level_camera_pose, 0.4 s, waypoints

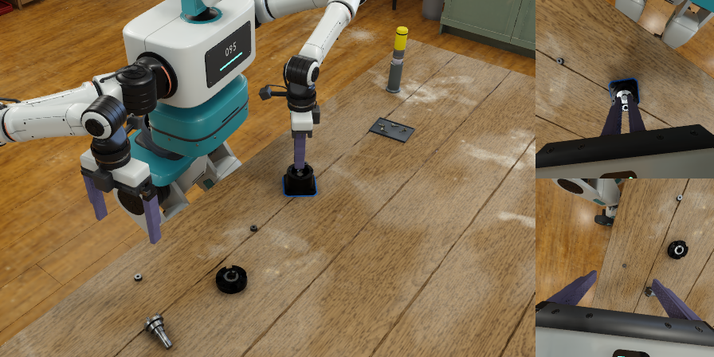R -287 814 831, 0 100 0, 87 0 -48, 128. L 75 900 1144, 1 100 1, -2 -1 100, 13. Base. Camera 982, 0 64 77, 100 0 0
R428704458500600500587500452128 L519725536501600501498499600013 B500500500

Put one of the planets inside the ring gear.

R428703458500600500587500452128 L519726536501600500498500600009
